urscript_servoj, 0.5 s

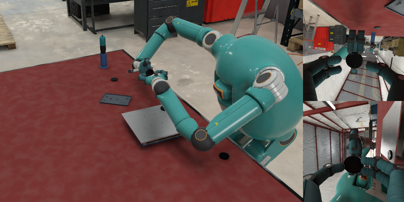R joints 69 94 -78 99 26 82 -136, 420 -249 162, 0 97 26, 0 26 -97, 32, tips 0 -26 130, 12 22 130, -12 23 130. L joints 83 27 -52 102 -91 32 63, 419 -235 164, -9 -98 -18, 100 -9 -2, 47, tips 0 33 130, 12 -31 131, -12 -31 131. Torso joints 363. Base. Camera 865 1193 913, -26 -82 -52, -96 29 2
servoj([1.2061, 1.6346, -1.3696, 1.7206, 0.4522, 1.4348, -2.3682]) # right
rq_move(191) # right
set_thumb([0.000, -0.026, 0.130]) # right
set_index([0.012, 0.022, 0.130]) # right
set_middle([-0.012, 0.023, 0.130]) # right
servoj([1.4457, 0.4646, -0.9081, 1.7786, -1.5847, 0.5564, 1.1036]) # left
rq_move(159) # left
set_thumb([0.000, 0.033, 0.130]) # left
set_index([0.012, -0.031, 0.131]) # left
set_middle([-0.012, -0.031, 0.131]) # left
set_torso([0.363])
set_base([0.000, 0.000, 0.0000])

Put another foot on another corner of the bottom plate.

rq_move(222) # right
set_thumb([0.000, -0.018, 0.127]) # right
set_index([0.012, 0.017, 0.128]) # right
set_middle([-0.012, 0.017, 0.128]) # right
servoj([1.4534, 0.4062, -0.9129, 1.7122, -1.5618, 0.5472, 1.0466]) # left
set_thumb([0.000, 0.034, 0.130]) # left
set_middle([-0.012, -0.032, 0.131]) # left
